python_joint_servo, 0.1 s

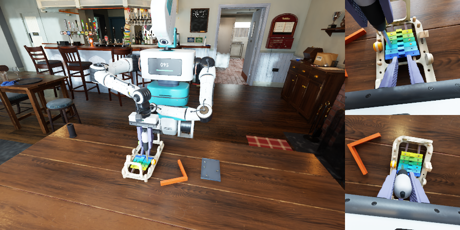R joints 90 12 -101 82 91 -80 71, 474 -17 145, 0 0 -100, -1 -100 0, 34. L joints 49 6 -96 102 8 -94 -84, 420 -47 44, 64 -1 -76, -1 -100 0, 25. Torso joints 400. Base. Camera 1101 245 644, -88 -18 -45, -20 98 1
right.servo_j([1.566, 0.212, -1.757, 1.439, 1.593, -1.391, 1.234])
right.gripper.move(0.034)
left.servo_j([0.848, 0.107, -1.670, 1.777, 0.136, -1.648, -1.467])
left.gripper.move(0.025)
torso.move(0.400)
base.move(0.000, 0.000, 0.000)

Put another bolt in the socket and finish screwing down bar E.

right.servo_j([1.560, 0.211, -1.758, 1.434, 1.590, -1.386, 1.230])
right.gripper.move(0.024)
left.servo_j([0.847, 0.108, -1.670, 1.773, 0.139, -1.641, -1.467])
